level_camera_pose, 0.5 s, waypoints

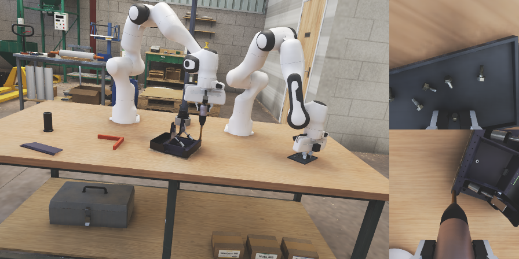R 78 320 1380, 0 100 0, -100 0 3, 37. L 637 511 1372, 0 100 0, 89 0 46, 11. Camera 527, 3 30 95, 99 -10 0
R520580595500600500400500503037 L659628593500600500589500546011

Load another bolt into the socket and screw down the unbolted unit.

R520581595500600500400500503027 L660628591
